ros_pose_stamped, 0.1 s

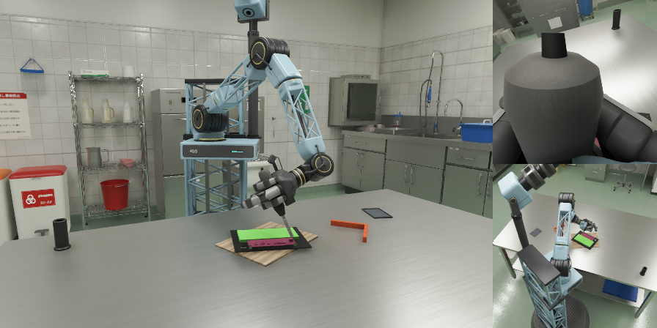R 697 235 152, 47 -82 -33, -88 -39 -27, 0, tips 0 -1 169, 30 -38 66, 0 -18 100, -30 -37 65. Base. Camera 1651 323 444, -98 -9 -17, -9 100 0
pose: {position: {x: 0.6967, y: 0.2345, z: 0.1518}, orientation: {x: 0.638, y: -0.507, z: 0.538, w: 0.217}}
gripper: {position: 0.0000}
thumb: {thumb_x: 0.0000, thumb_y: -0.0006, thumb_z: 0.1686}
index: {index_x: 0.0303, index_y: -0.0375, index_z: 0.0656}
middle: {middle_x: 0.0000, middle_y: -0.0183, middle_z: 0.0998}
ring: {ring_x: -0.0303, ring_y: -0.0375, ring_z: 0.0653}
base: {forward: 0.0000, left: 0.0000, turn_left: 0.000}

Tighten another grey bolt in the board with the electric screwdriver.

pose: {position: {x: 0.6962, y: 0.2345, z: 0.1529}, orientation: {x: 0.640, y: -0.510, z: 0.534, w: 0.215}}
thumb: {thumb_x: 0.0000, thumb_y: 0.0189, thumb_z: 0.1592}
index: {index_x: 0.0303, index_y: 0.0085, index_z: 0.0253}
middle: {middle_x: 0.0000, middle_y: -0.0122, middle_z: 0.0246}
ring: {ring_x: -0.0303, ring_y: 0.0136, ring_z: 0.0222}
